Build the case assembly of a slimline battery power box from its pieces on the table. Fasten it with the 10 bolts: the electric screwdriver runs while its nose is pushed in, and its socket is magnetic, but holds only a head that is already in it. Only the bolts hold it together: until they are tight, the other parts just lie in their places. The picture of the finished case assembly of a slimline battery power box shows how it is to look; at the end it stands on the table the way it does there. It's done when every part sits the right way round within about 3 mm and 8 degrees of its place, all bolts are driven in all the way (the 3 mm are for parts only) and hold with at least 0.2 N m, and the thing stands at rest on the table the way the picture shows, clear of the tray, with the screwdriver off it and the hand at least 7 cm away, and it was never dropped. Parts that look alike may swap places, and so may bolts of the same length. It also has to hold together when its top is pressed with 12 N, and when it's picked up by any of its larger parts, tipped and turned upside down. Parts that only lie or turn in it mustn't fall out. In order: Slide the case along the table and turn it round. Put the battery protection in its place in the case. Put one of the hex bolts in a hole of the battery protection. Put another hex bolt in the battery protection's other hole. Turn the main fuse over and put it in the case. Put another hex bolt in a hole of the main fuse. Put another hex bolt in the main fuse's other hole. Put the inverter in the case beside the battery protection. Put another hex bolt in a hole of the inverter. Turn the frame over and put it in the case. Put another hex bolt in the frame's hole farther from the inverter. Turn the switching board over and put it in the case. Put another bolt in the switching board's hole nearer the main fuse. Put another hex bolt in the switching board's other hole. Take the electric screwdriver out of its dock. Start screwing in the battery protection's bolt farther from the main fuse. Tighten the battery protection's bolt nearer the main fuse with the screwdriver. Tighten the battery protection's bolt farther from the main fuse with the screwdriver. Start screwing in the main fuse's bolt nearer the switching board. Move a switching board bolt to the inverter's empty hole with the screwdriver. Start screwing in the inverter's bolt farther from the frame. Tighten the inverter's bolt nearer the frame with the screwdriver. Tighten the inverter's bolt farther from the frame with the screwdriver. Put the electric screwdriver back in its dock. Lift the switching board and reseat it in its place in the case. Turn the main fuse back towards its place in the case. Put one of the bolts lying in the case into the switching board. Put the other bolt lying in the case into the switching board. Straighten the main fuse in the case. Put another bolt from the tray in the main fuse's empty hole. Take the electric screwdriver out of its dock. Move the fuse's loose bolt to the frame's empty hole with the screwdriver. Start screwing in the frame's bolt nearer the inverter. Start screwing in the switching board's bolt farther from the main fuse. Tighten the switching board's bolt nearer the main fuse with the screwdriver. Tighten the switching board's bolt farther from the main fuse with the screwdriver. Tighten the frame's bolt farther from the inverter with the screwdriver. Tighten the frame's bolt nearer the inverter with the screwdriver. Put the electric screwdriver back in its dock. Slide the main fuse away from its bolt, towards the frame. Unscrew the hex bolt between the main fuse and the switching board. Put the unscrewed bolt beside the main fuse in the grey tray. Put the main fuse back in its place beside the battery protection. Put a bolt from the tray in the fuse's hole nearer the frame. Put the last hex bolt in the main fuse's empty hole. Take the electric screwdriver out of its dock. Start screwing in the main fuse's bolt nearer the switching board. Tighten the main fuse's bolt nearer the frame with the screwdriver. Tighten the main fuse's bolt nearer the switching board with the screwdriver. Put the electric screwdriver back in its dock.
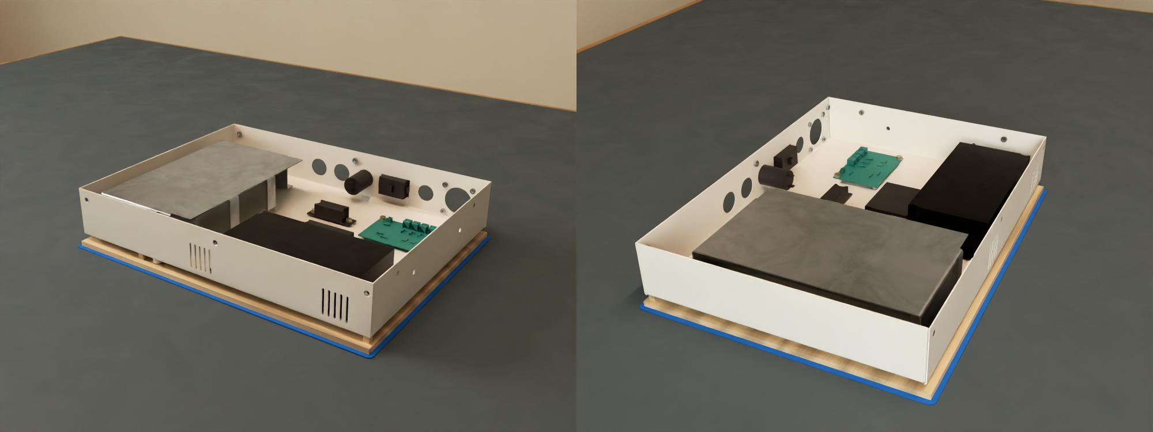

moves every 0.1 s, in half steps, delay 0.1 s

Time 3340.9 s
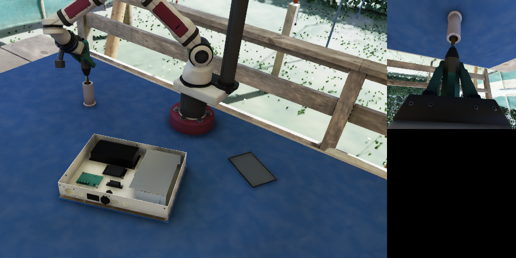C536 R418651552521577561405500532034

R498434499
R499444492502498501500
R496458482502494501500
R492474460501486498500
R491488434501476498500
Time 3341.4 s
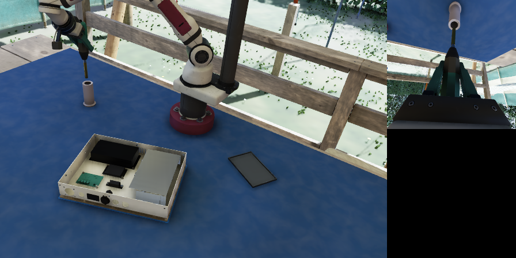C536 R417636550519577562405499531034

R491500417502470501500
R494506406500466500500
R499506400498464499500
R504504396498464499500
R509502395500466500500
